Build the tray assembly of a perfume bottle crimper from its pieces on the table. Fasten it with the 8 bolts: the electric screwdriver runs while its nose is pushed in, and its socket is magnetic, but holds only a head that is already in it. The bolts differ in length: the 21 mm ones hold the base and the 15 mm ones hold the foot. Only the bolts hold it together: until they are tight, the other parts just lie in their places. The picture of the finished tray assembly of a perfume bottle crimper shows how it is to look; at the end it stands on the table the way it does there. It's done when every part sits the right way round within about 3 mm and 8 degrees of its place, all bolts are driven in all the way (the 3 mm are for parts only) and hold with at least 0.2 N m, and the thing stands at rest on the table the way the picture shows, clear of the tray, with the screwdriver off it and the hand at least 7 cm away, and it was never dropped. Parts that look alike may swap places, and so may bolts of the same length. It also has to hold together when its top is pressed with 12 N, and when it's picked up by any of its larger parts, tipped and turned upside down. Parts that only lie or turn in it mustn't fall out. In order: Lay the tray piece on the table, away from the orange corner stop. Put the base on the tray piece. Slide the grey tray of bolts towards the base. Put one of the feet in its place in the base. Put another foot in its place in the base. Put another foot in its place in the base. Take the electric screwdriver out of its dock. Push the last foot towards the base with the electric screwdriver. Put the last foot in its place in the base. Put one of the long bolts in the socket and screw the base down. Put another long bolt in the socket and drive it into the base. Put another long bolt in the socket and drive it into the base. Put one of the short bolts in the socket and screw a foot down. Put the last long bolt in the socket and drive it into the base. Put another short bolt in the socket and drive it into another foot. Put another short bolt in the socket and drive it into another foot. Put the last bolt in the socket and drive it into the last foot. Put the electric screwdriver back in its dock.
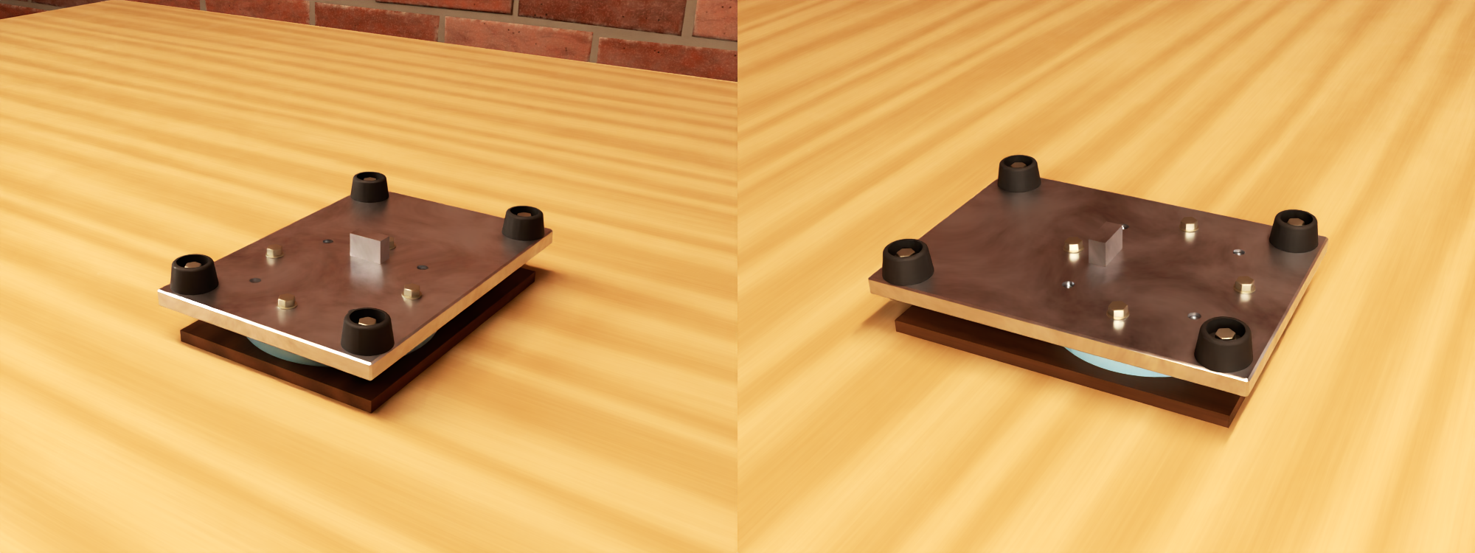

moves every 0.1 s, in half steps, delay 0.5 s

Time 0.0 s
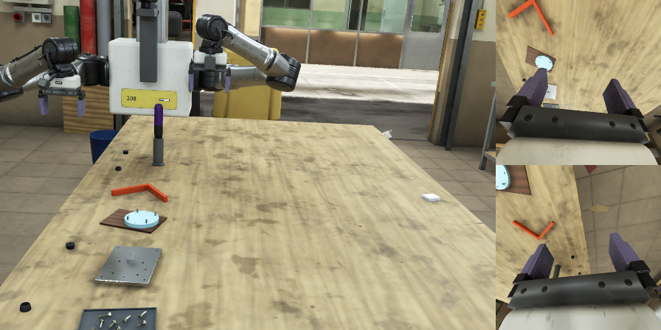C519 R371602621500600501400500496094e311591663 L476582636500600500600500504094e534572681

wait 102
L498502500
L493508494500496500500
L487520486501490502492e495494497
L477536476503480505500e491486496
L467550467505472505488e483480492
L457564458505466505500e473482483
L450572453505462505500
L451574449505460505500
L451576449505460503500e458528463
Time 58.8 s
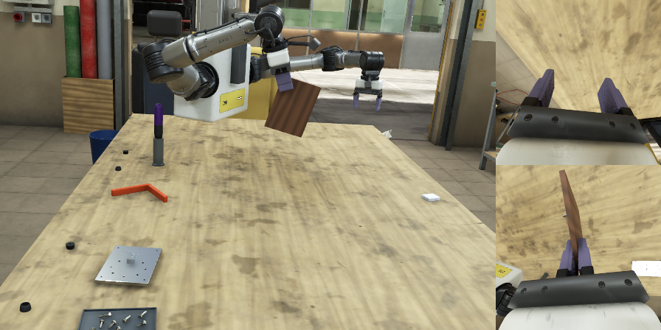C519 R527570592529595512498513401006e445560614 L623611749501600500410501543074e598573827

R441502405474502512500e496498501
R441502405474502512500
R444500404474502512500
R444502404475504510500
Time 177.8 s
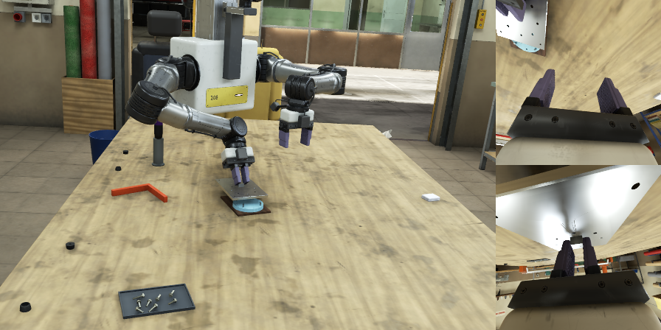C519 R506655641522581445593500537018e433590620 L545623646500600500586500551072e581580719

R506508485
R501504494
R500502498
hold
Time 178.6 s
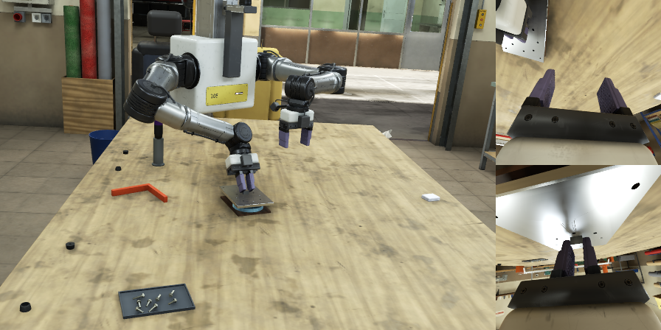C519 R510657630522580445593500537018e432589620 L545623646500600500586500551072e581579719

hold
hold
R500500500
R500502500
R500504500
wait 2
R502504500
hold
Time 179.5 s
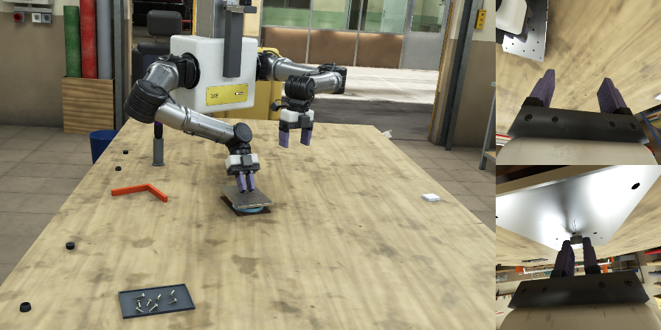C519 R510657630522580445593500537018e432589620 L545623646500600500586500551072e581579719

hold
R500504502
hold
R498502501
R498502500
R498504500
R500504498
hold
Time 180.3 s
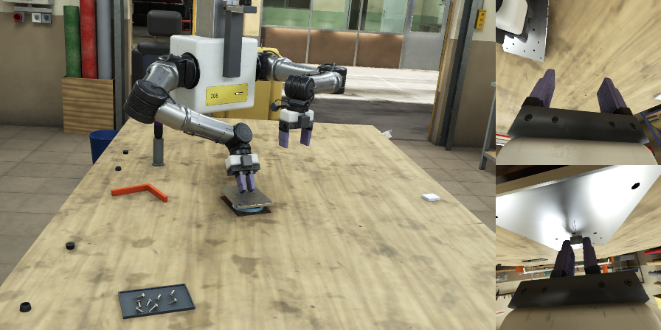C519 R510657630522580444593500537018e432590620 L545623645500600500586500551072e581579719

R502502499
R502502500
R501502502
hold
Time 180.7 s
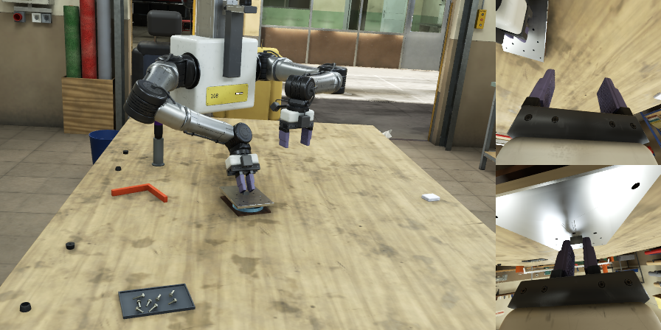C519 R510657630522580445593500537018e432589620 L545623646500600500586500551072e581579719

R499502504
R498502501
hold
R498504500
R500502500
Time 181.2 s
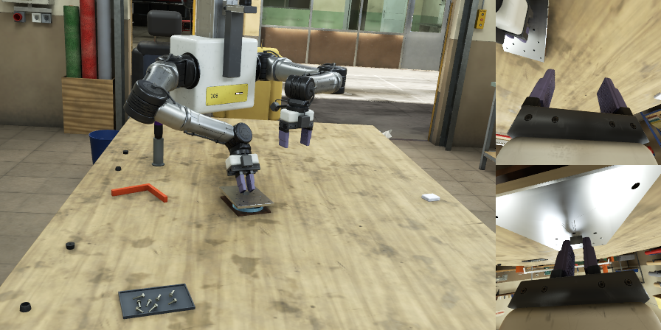C519 R510657630522580445593500537018e432590620 L545623645500600500586500551072e581579719

hold
hold
hold
hold
hold
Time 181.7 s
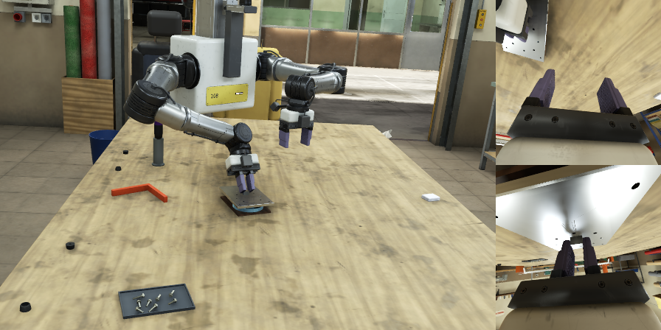C519 R510657630522580445593500537018e432590620 L545623645500600500586500551072e581579719

hold
Re427690552
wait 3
R487502486500502500500
R499502489
R501500494
R504500501
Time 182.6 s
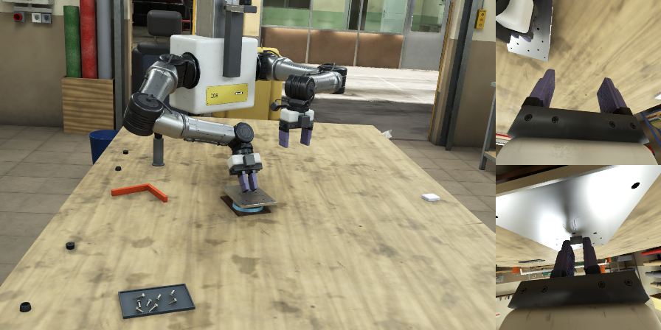C519 R512657632523581446592500539018e425611625 L545623646500600500586500551072e581579719

hold
R501498502
R499498504
R497500503
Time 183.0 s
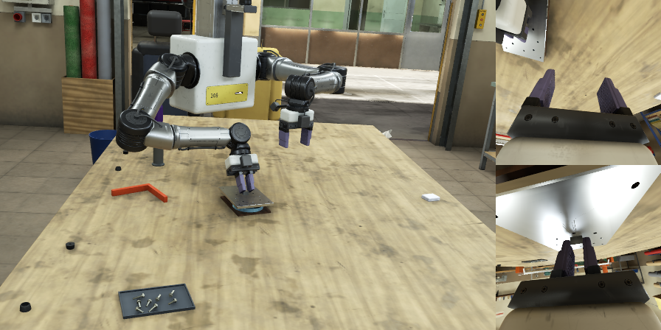C519 R510657630522581445593500538018e422613626 L545623645500600500586500551072e581579719

R496500501
R496500499
R497500497
R501500496
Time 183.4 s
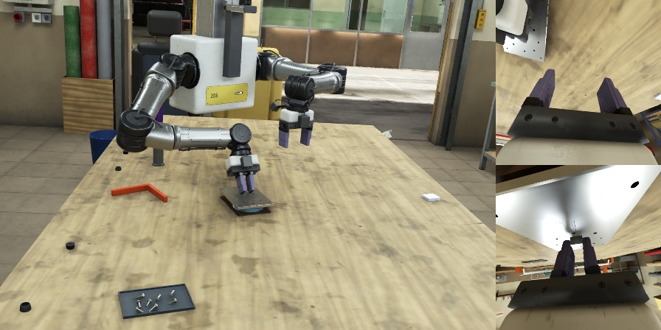C519 R510657630522581445593500538018e423614626 L545623646500600500586500551072e581579719

R503500497
R505500497
R504500499
R504500501
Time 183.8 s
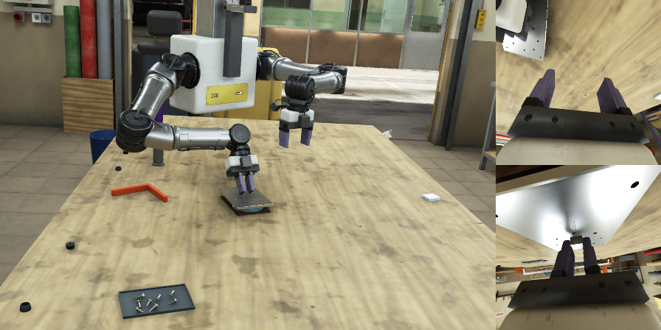C519 R510658630523581445593500538018e422614627 L545623646500600500586500551072e581579719

hold
R501502502
hold
R500502500500500500500
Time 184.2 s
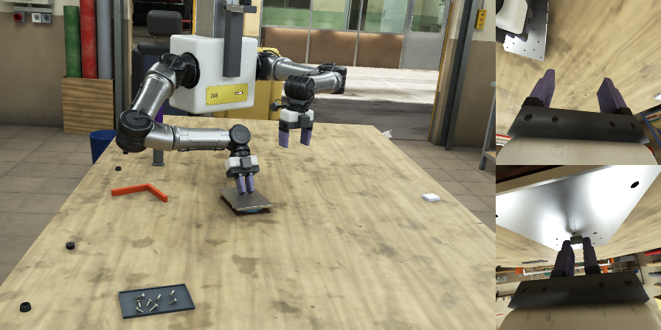C519 R509658630522581446593500538018e422614627 L545623646500600500586500551072e581579719

hold
R500502498
R502500499
R502502499
hold
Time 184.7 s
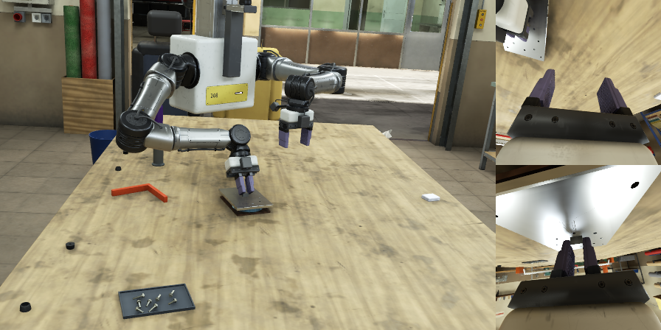C519 R509658630522581445593500537018e422614627 L545623645500600500586500551072e581579719

R504502501
hold
R502500500
hold
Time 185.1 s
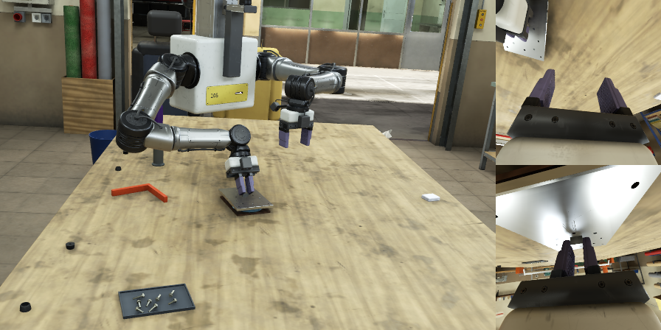C519 R510659630522581445593500537018e422614627 L545623646500600500586500551072e581579719

R502502500
hold
hold
hold
hold
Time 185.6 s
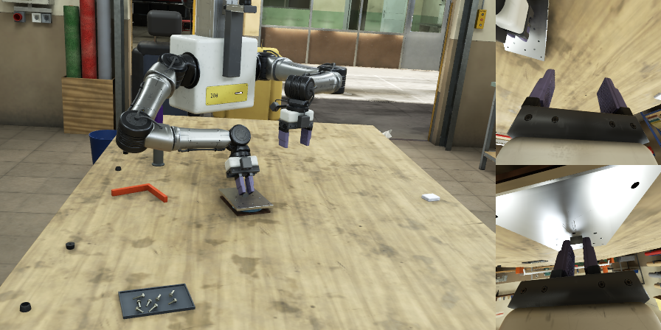C519 R510659630522581445593500537018e422614627 L545623646500600500586500551072e581579719

hold
hold
hold
Re480638573
hold
hold
R492502498
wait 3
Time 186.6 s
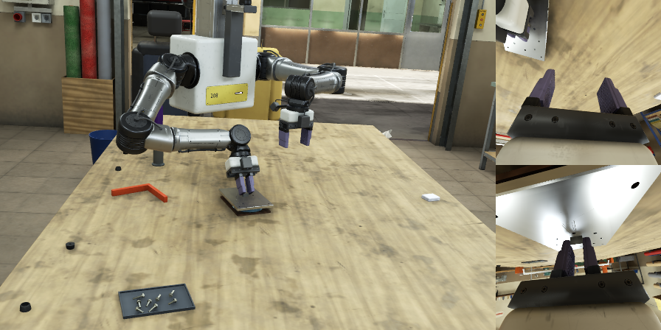C519 R511659630523581446592500539018e421628634 L545623645500600500586500551072e581580719

hold
hold
hold
hold
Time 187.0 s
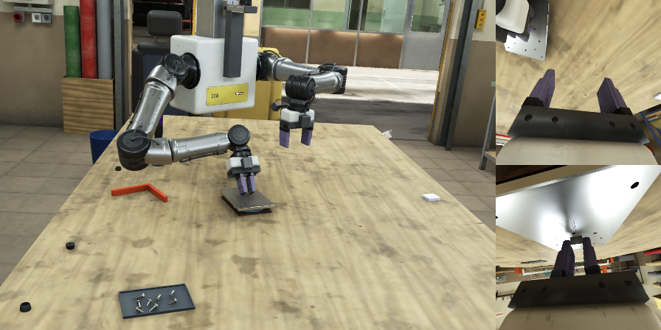C519 R510659630523581445593500538018e420631636 L545623646500600500586500551072e581579719

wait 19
R491502496
R486502490
R478502482
R469500474
R461500466498502501500
R460500463
R463500468
R470500472
